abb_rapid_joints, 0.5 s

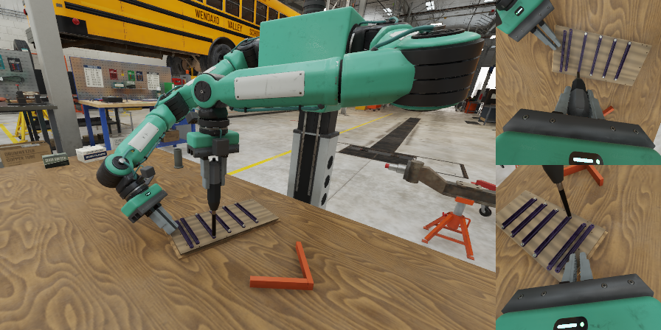R joints 55 21 -78 54 -68 72 -100, 617 -67 790, -33 63 -70, 89 46 0, 7. L joints 76 23 -92 97 -105 84 -31, 552 33 937, 1 0 -100, -96 28 -1, 30. Torso joints 725. Base. Camera 887 406 1155, -74 -59 -33, -64 77 4
T_ROB_R: MoveAbsJ [55.3,21.3,-78.2,54.3,-67.9,71.6,-100.1], vmax, fine, tool0;
T_ROB_R: g_MoveTo 7.4;
T_ROB_L: MoveAbsJ [75.5,22.6,-92.1,97.0,-104.9,83.8,-31.0], vmax, fine, tool0;
T_ROB_L: g_MoveTo 29.9;
Set_torso [725.2];
Set_base [0.0,0.0,0.0];

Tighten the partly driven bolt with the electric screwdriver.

T_ROB_R: MoveAbsJ [55.2,21.2,-78.4,54.2,-68.1,71.4,-100.1], vmax, fine, tool0;
T_ROB_R: g_MoveTo 8.7;
T_ROB_L: MoveAbsJ [75.5,22.4,-92.0,96.5,-104.5,84.0,-31.2], vmax, fine, tool0;
T_ROB_L: g_MoveTo 19.8;
Set_base [0.0,0.1,0.0];
